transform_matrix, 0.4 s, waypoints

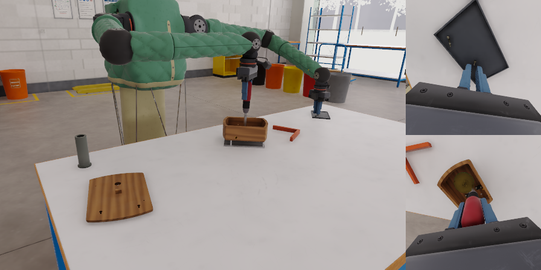R 685 119 213, -1 0 -100, 48 -88 0, 35. L 591 758 27, 0 1 -100, 99 -11 0, 12. Camera 1578 -705 477, -78 53 -34, 56 83 1
right matrix: 0.876 0.481 -0.006 0.685 0.481 -0.876 0.000 0.119 -0.005 -0.003 -1.000 0.213; gripper: 0.035
left matrix: 0.109 0.994 0.000 0.591 0.994 -0.109 0.010 0.758 0.010 -0.001 -1.000 0.027; gripper: 0.012

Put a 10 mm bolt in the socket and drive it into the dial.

right matrix: 0.876 0.482 -0.005 0.684 0.482 -0.876 0.001 0.119 -0.004 -0.003 -1.000 0.211; gripper: 0.001
left matrix: 0.084 0.997 -0.002 0.592 0.996 -0.084 0.008 0.759 0.008 -0.002 -1.000 0.017; gripper: 0.022
